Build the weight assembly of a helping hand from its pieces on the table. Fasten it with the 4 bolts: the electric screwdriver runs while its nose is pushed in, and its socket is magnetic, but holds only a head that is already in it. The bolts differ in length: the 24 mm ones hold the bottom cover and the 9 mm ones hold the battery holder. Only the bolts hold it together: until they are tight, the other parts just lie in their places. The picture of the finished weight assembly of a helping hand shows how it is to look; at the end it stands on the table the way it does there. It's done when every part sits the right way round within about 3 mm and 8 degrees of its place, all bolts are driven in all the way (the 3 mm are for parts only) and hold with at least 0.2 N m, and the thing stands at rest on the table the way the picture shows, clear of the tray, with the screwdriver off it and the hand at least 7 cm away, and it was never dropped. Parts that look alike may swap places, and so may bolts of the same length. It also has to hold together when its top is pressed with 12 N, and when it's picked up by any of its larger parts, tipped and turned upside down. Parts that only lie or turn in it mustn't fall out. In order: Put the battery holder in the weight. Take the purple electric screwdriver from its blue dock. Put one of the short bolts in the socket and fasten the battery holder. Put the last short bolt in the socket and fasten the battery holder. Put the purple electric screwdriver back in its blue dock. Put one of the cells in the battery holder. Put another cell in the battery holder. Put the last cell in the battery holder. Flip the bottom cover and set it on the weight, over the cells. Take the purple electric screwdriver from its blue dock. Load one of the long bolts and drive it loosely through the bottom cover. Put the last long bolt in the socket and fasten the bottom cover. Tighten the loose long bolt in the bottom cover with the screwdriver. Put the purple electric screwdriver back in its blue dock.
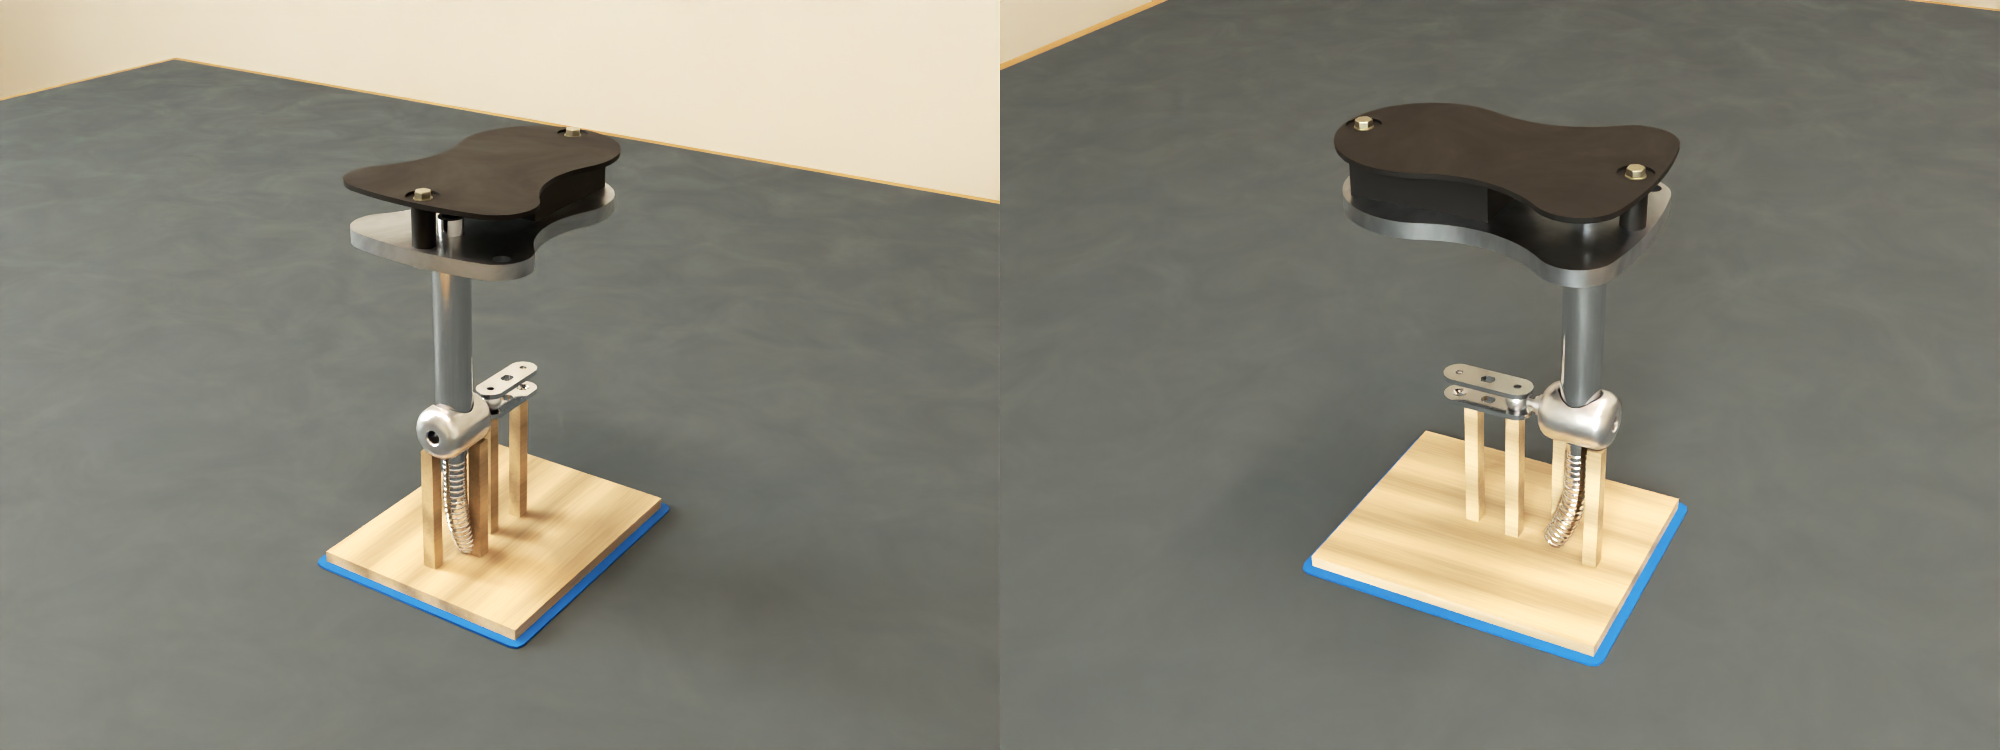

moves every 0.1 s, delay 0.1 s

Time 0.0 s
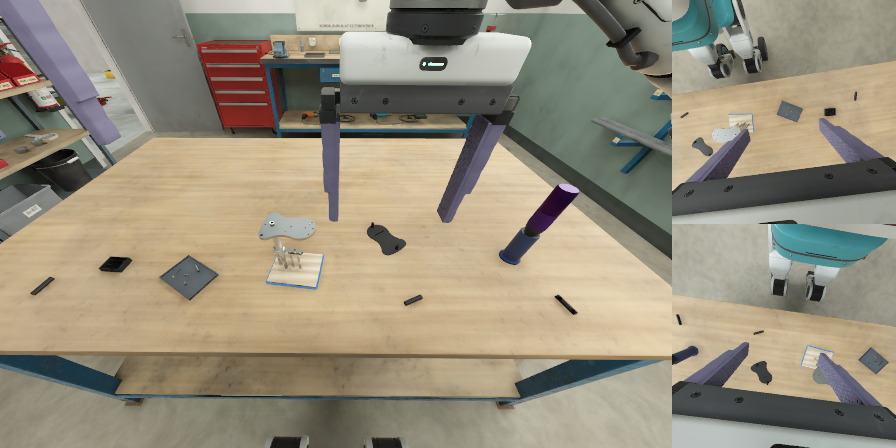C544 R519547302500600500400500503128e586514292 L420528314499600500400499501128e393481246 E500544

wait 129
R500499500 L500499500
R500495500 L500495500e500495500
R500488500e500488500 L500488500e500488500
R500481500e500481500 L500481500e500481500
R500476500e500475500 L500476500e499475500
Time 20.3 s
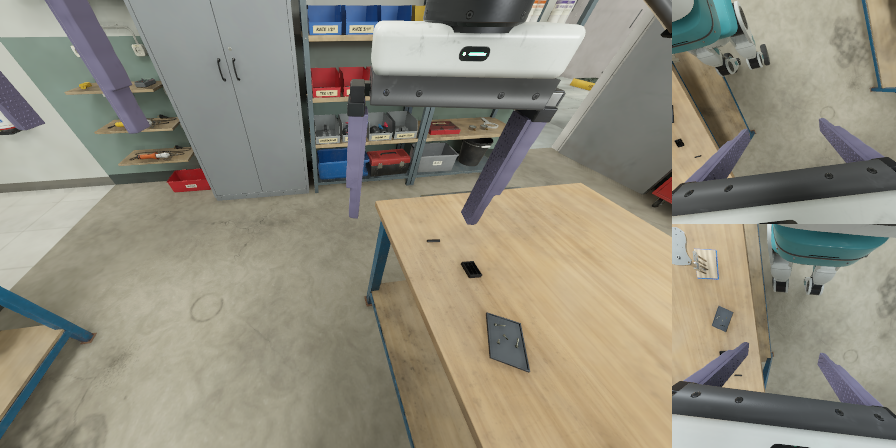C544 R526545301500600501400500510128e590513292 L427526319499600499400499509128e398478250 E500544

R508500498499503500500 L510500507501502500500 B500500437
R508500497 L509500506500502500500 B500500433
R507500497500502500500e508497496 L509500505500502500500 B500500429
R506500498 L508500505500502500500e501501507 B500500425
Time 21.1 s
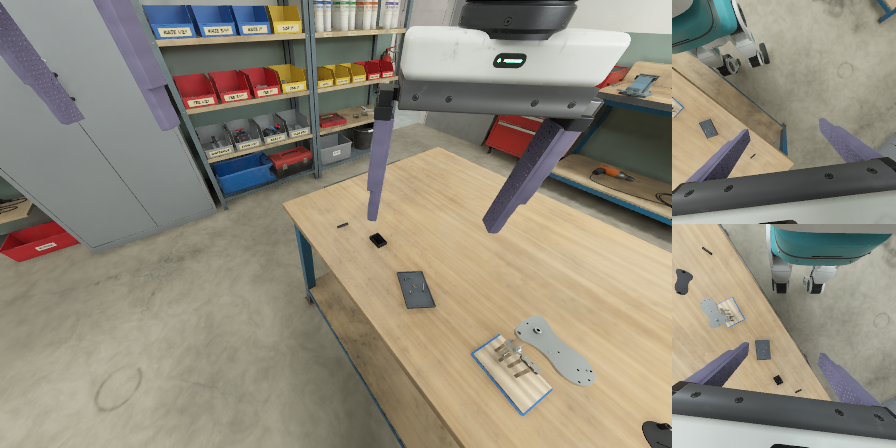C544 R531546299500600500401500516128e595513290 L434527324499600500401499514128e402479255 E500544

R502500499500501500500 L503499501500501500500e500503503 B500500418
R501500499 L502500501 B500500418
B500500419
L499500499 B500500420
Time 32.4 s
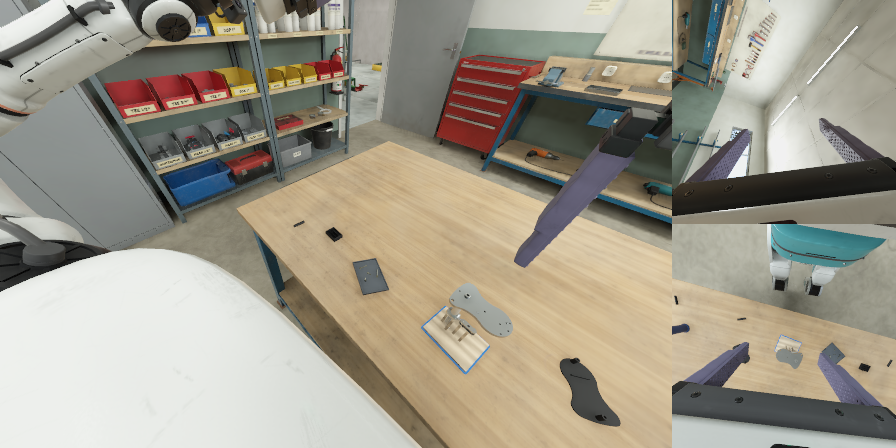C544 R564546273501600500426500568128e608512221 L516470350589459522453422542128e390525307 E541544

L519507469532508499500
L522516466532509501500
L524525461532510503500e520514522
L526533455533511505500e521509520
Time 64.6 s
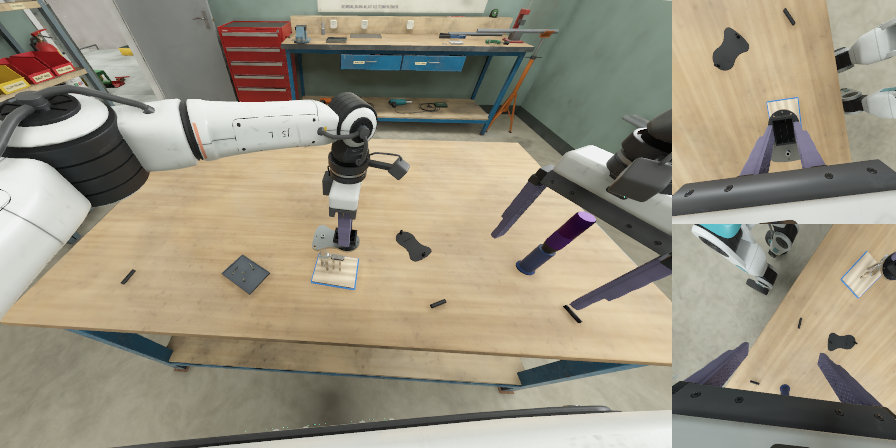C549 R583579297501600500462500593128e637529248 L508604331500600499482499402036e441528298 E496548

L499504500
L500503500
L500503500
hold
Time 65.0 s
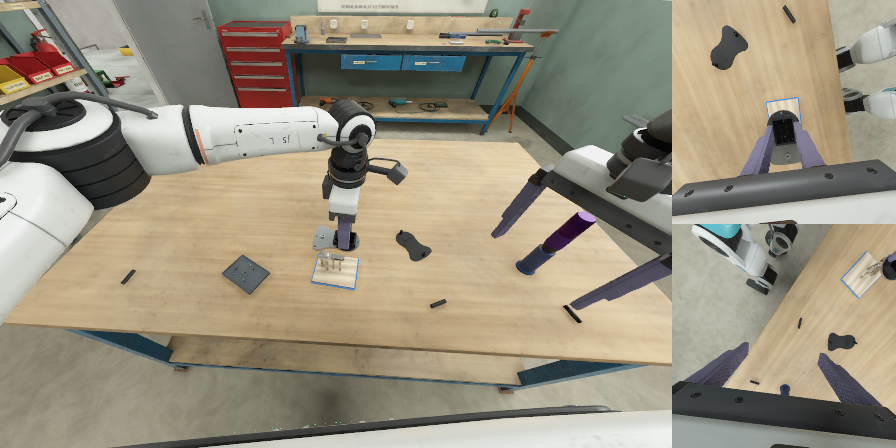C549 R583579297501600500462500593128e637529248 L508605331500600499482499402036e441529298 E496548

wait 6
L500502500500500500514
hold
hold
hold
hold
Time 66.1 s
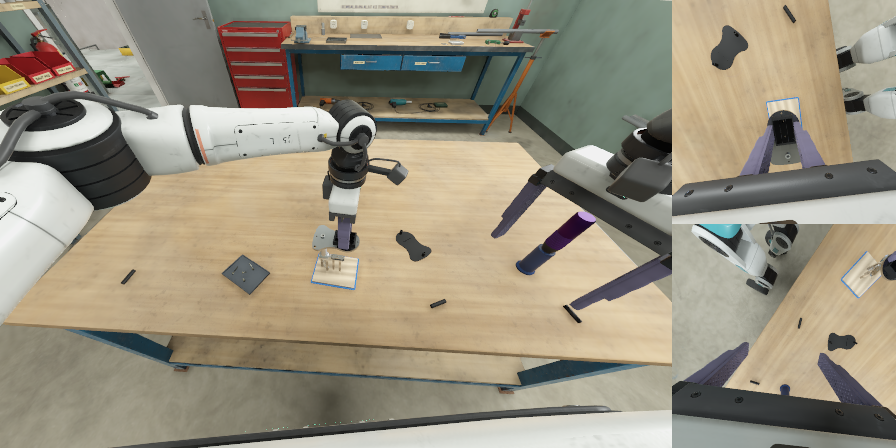C549 R583579297501600500462500593128e637529248 L508606331500600499482499402043e441529298 E496548

L500501500
L500498499
L500493500
L500487500
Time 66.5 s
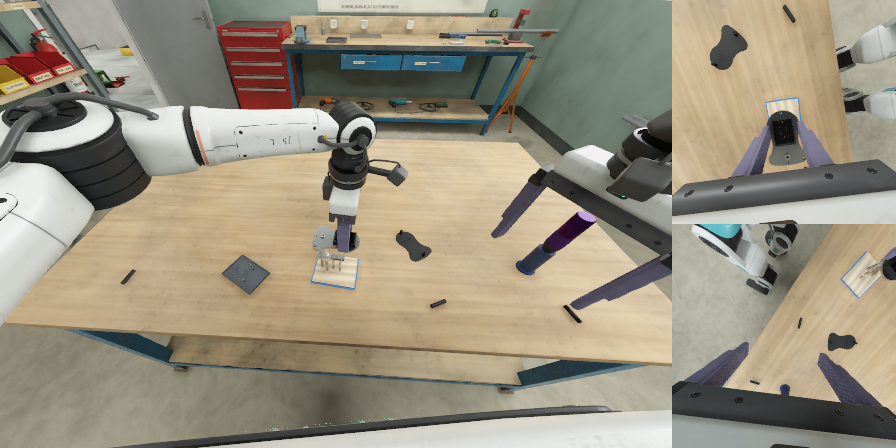C549 R583579297500600500462500593128e637529248 L508605331500600499482499402050e441529298 E496548

L500482500
L500481500
L500485501
L500492500
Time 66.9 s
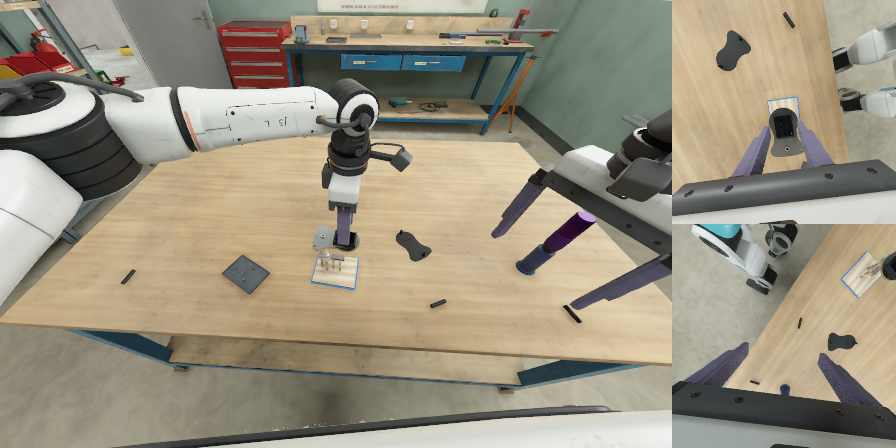C549 R583579297500600500462500593128e637529248 L508598331500600499482499402050e441526297 E496548

L500497500
hold
hold
hold
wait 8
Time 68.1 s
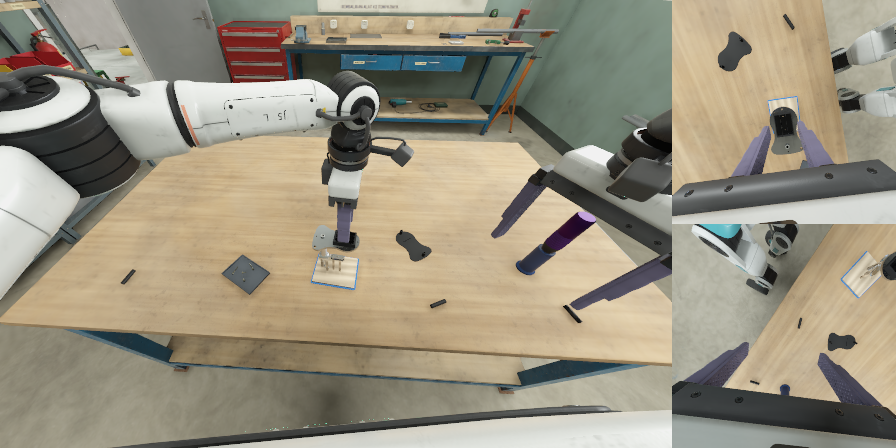C549 R583579297501600500462500593128e637529248 L508597331500600499482499402050e441525297 E496548

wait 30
E489496
E465488
E431478
E400468
E377461
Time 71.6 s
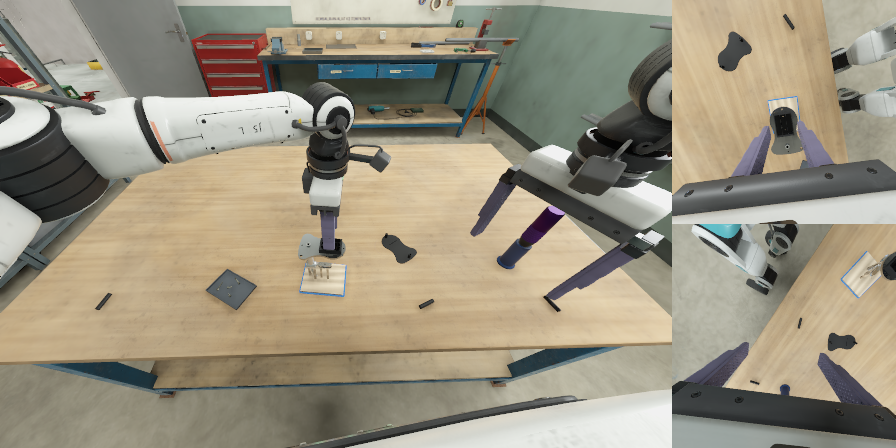C546 R574580306501600500451500587128e634530264 L495598330500600499495499400050e433526288 E489546

E369458
E376460
E398467
E432478
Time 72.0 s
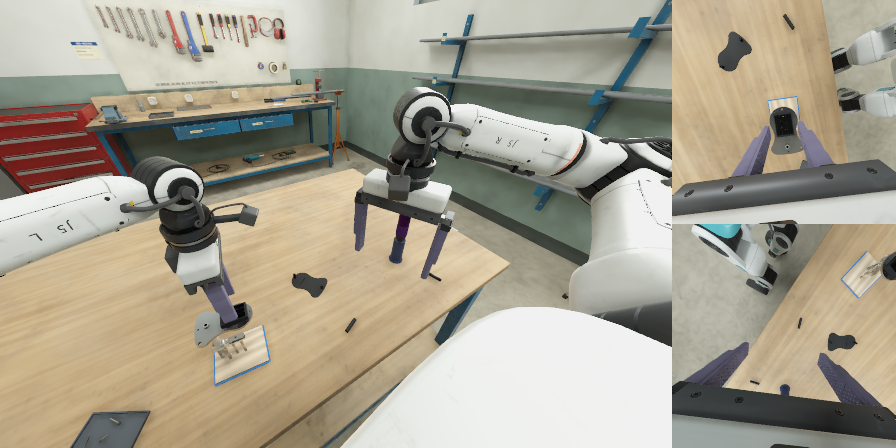C536 R523584330500600500413500549128e596534326 L443601310500600499547499412050e412529242 E458536

hold
hold
hold
hold
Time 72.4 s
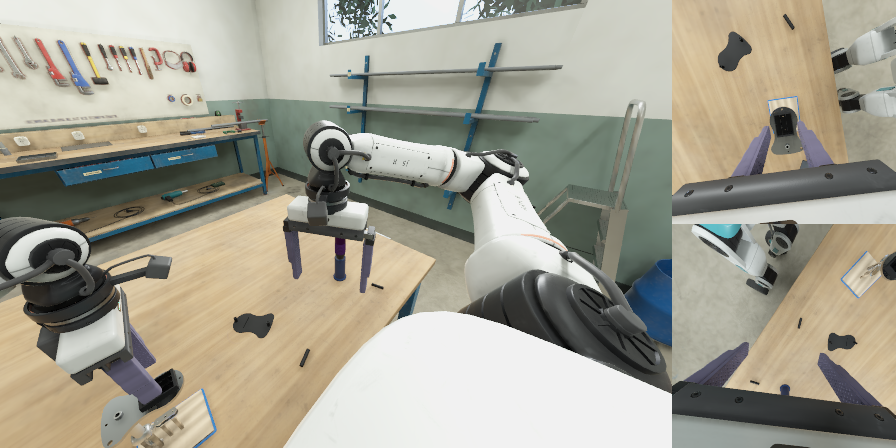C532 R498585332500600500404500527128e571536344 L425603293501600499566499425050e411531220 E444531

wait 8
R500500501500500500460
R501500505500500500460
R502501511500501500460
R502502520500503500460
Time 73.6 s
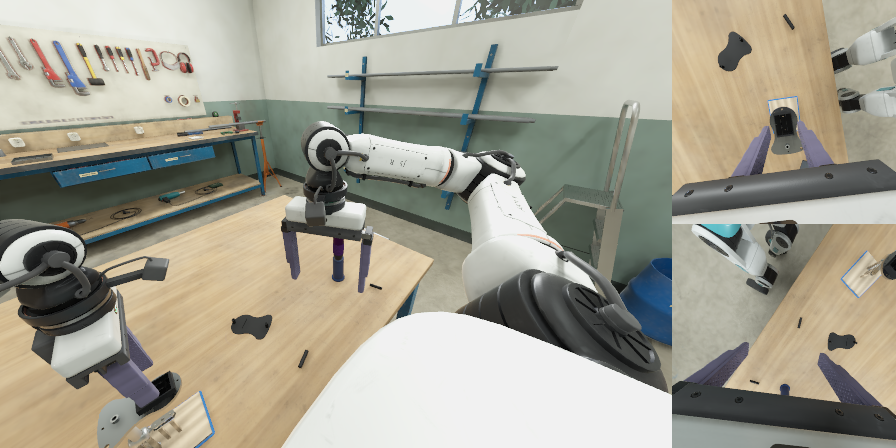C532 R498585333500600500404500527121e570536345 L425603293501600499567499426050e411531220 E444531

R502502530500504500463
R503502538500505500500
R503502544500506500500
R504503547500507500500
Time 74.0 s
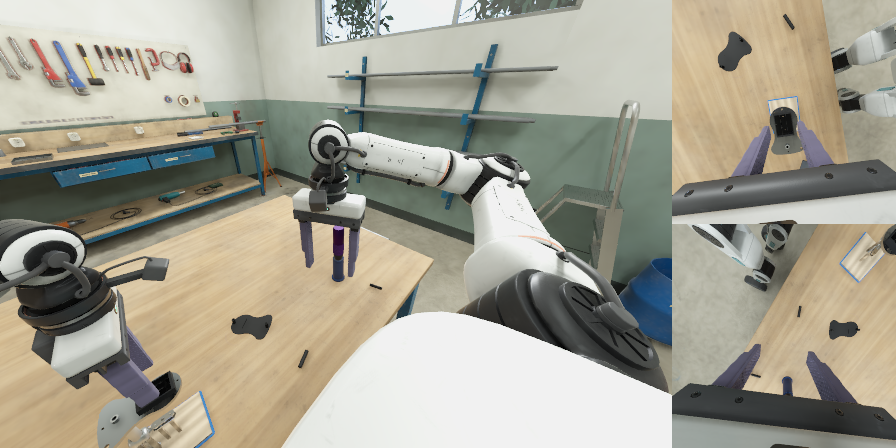C532 R499586345500600500405501532074e572537344 L425603293501600499567499425050e411531220 E444531

R505503548501507500500
R505503549501507500500
R504502549501507500500
R503503549501506500500
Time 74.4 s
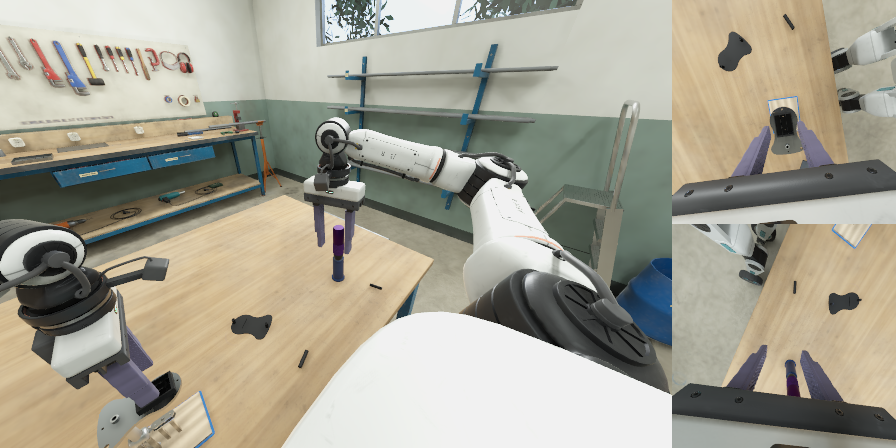C532 R502588366501600499409501542062e571538344 L425603293501600499567499425050e411531220 E444531

R504503549501506500500e487493505
R504503549502507500500
R503503546502507500500
R503504539501505500500
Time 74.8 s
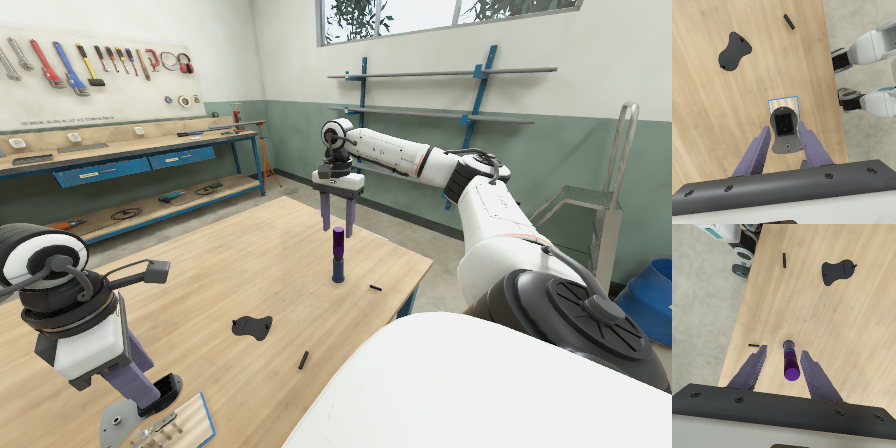C532 R504591388500600499414501551062e565537347 L425605293500600500567499426050e411532220 E444531

R502502531501504500500
R501501522502503500500
R500500513
R499500506501501500500
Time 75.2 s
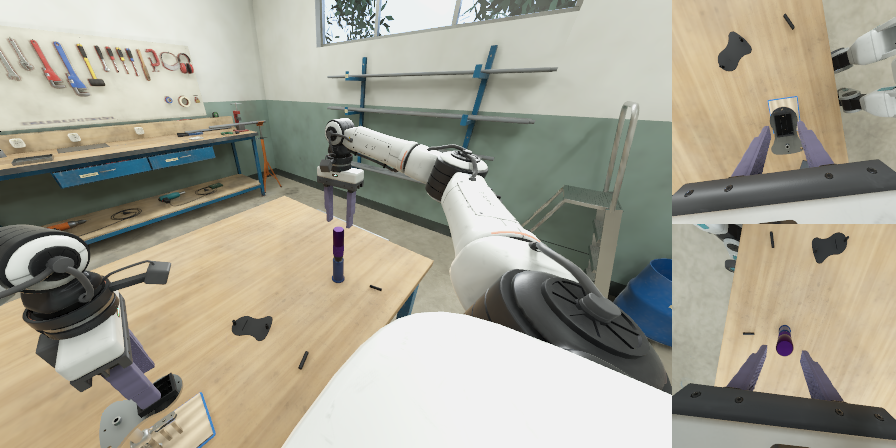C532 R506592402501600499418501557062e557536349 L425605293501600499567499425050e411532220 E444531

hold
hold
hold
hold
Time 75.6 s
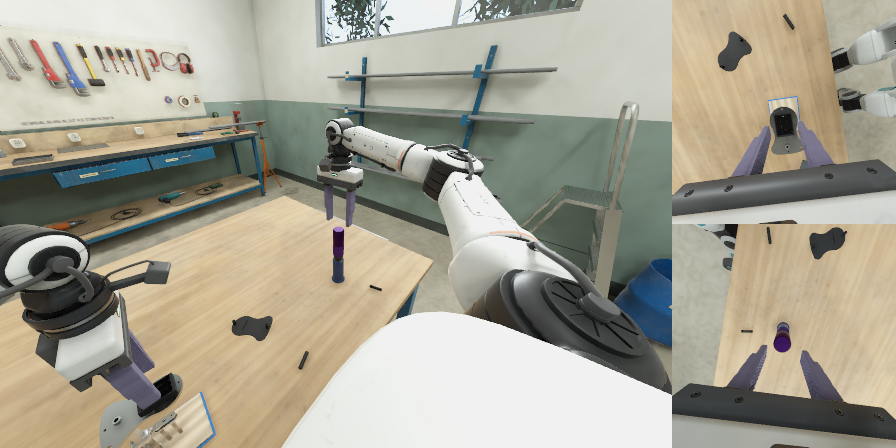C532 R505592403501600500418501557062e556536349 L425605293501600499567499426050e411532220 E444531

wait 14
R500502499
R500505497
R500511495500500500497
R499518494500500500507
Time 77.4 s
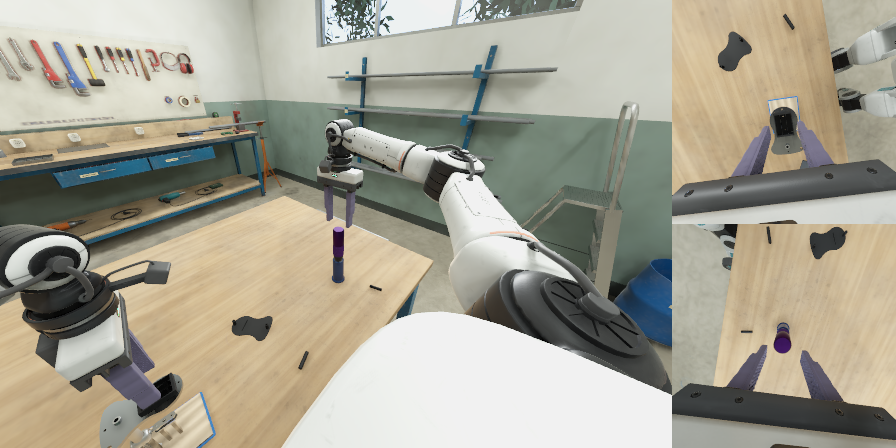C532 R505593403501600500418501557062e557536349 L425605293501600499567499426050e411532220 E444531

R499526494500500500504
R500532496
R500535499500500501505
R500535500
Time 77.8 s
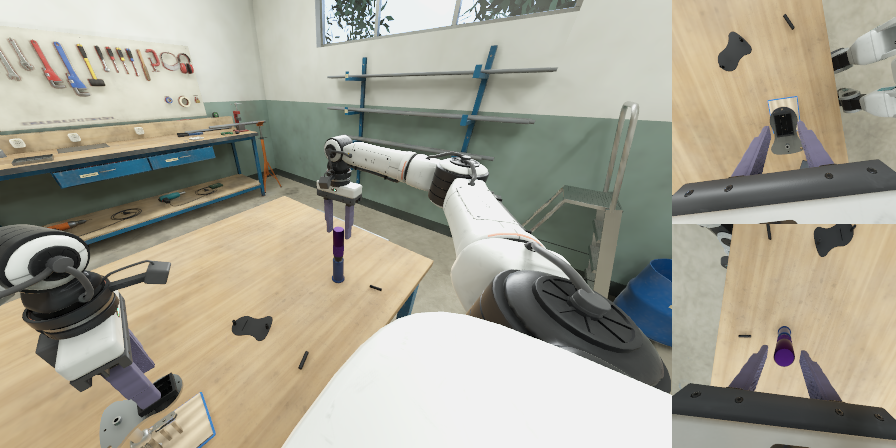C532 R505604400501600500418501557056e559539349 L425605293501600499567499426050e411532220 E444531

R500531500
R500526500
R500519500
R500511500
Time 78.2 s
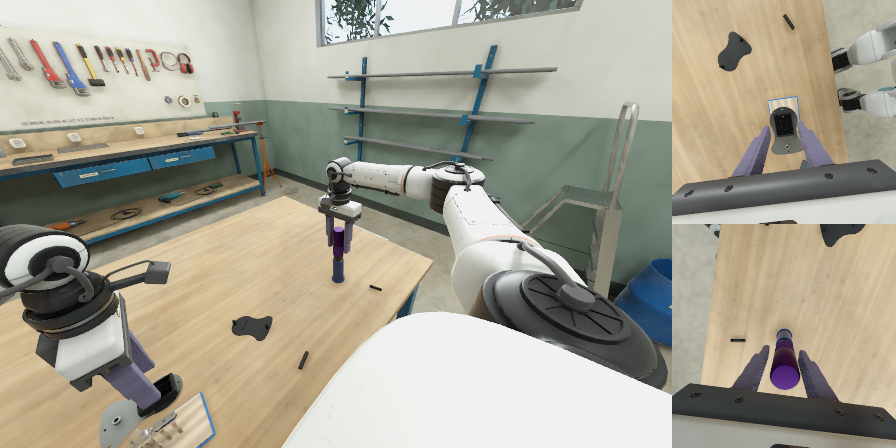C532 R505617400500600500418500557054e559543349 L425605293501600499567499425050e411532220 E444531

R500505500
hold
R500500500
R500499500500500500460
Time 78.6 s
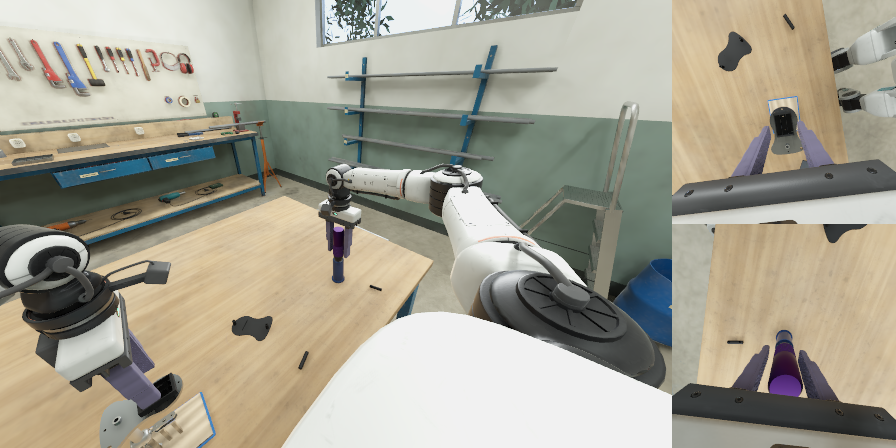C532 R505621400500600500418500557054e559543349 L425605293501600499567499426050e411532220 E444531

R500499500500500500460
R500500500500500500460
hold
R500500500500500500460
hold
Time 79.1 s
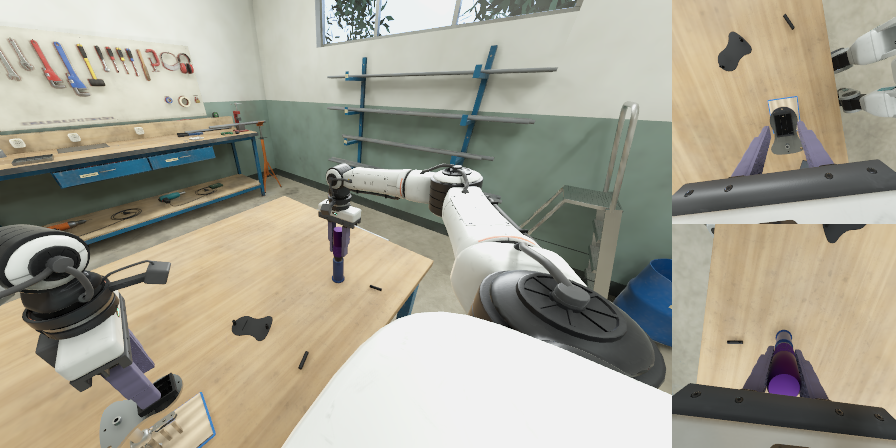C532 R505620400500600500418500557037e559543349 L425605293501600499567499426050e411532220 E444531

hold
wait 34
E512504
E536511
E569521
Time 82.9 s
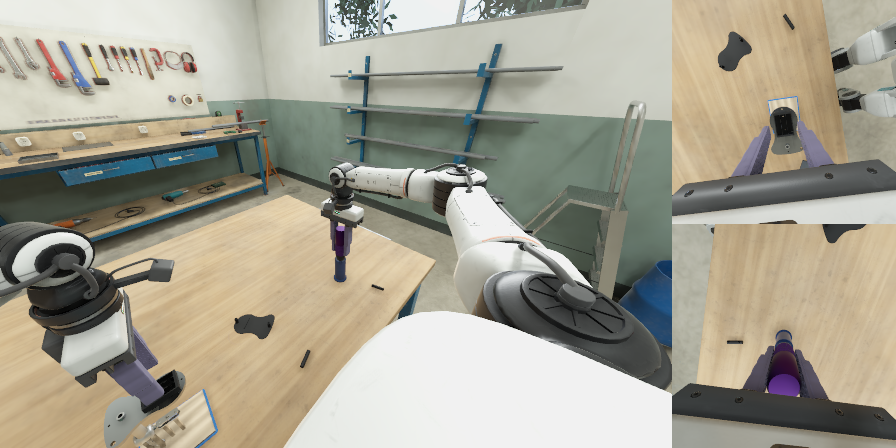C532 R510620400500600500420500559037e563543347 L427605295501600499565499424050e411532222 E445532

E600531
E625538
E640543
E644544
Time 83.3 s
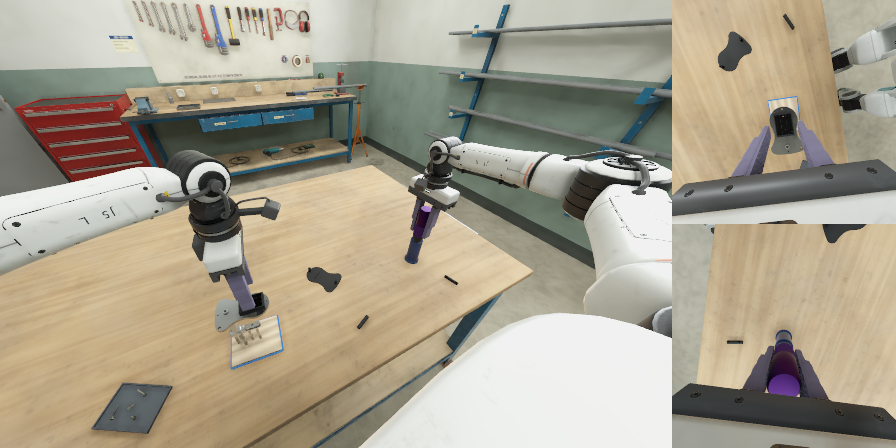C540 R583617382500600500453500588037e608540311 L463602322500600499526499403050e418529263 E471540

E635541
E614534
E583525
E548514
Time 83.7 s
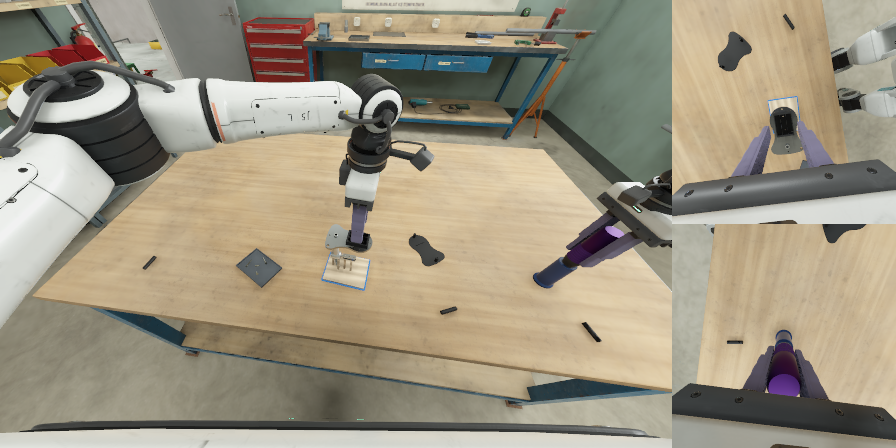C550 R654613315500600500508500600037e637536242 L521598330500600499470499405050e450525305 E503549

hold
hold
hold
hold
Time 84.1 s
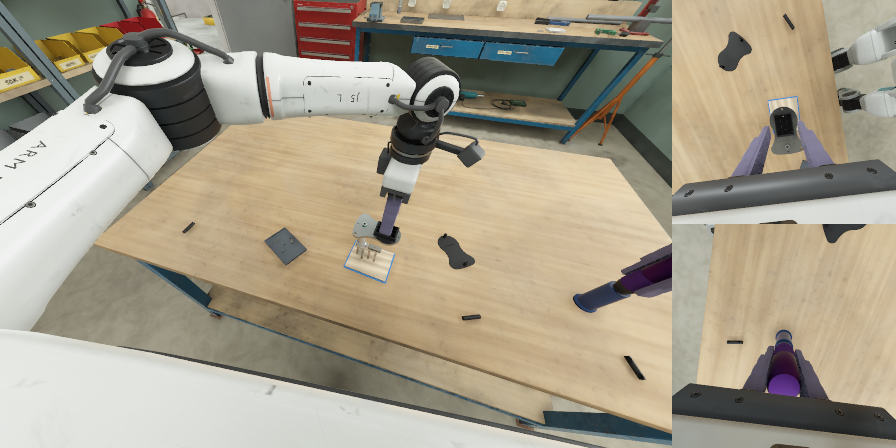C552 R663613297500600500519500598037e637536227 L532597327500600499459499409050e459524311 E510551

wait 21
R500499500 L498498500500499500493
R500497500 L495496500500498500500
R500493500 L490493501500496500500
R500485499 L481491502500493500504
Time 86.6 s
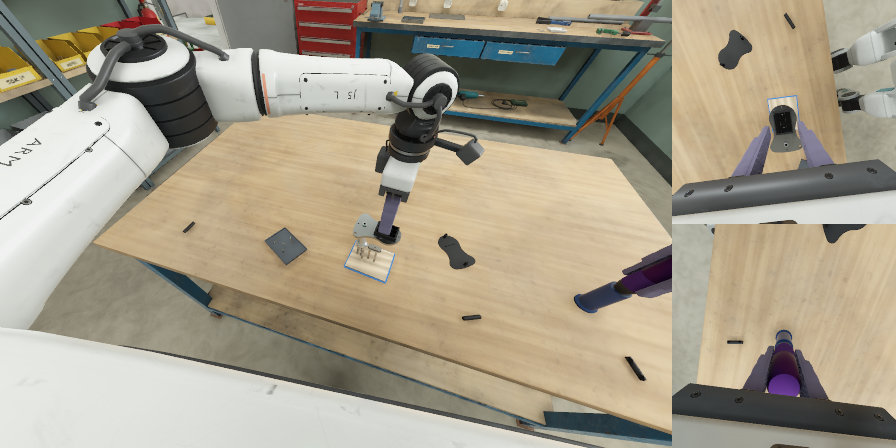C552 R663612297500600500519500598037e637536227 L531596327500600499461499408050e458524311 E510551

R499475500 L472492503500490500500
R499467501 L463495503500487500493
R499462502 L458500504499485500500
R497459501 L456506505499484500500
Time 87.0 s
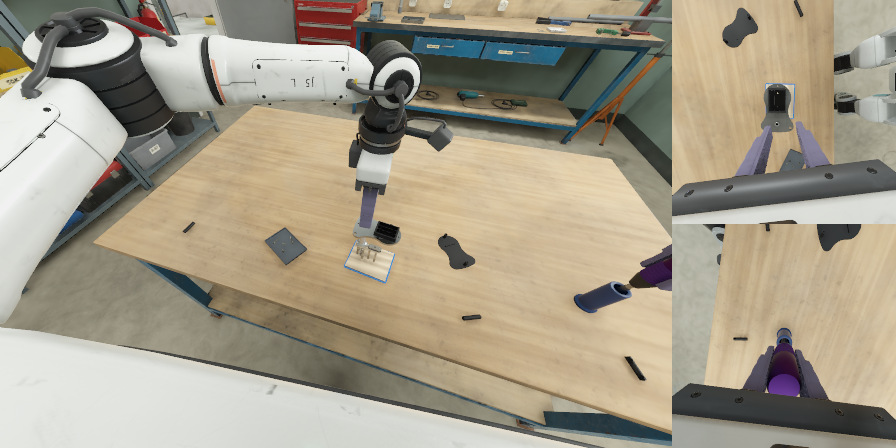C552 R663601297500600500520500598037e637534226 L517593329500600500477500403044e446521312 E510551

R491460500 L455512505500484500500
R483465499 L455516504500485500493
R474471499e500491496 L455518503499485501500
R464479498 L456520503499484501493
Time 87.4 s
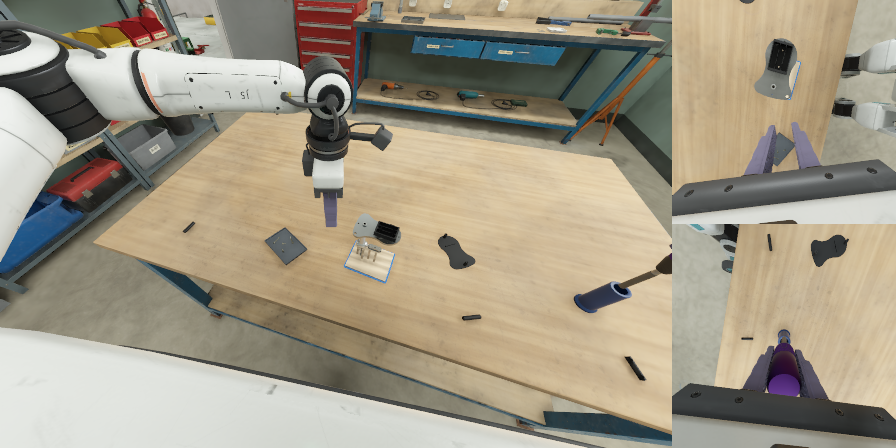C552 R657585297500600500520500598037e637530226 L498599331501600500501500400029e427523311 E510551

R456485497 L457522504500484500500
R451489497 L458523504500484500493
R449491498 L459524503500485500500e470507487
R449494498e499497503 L459526503500485501495
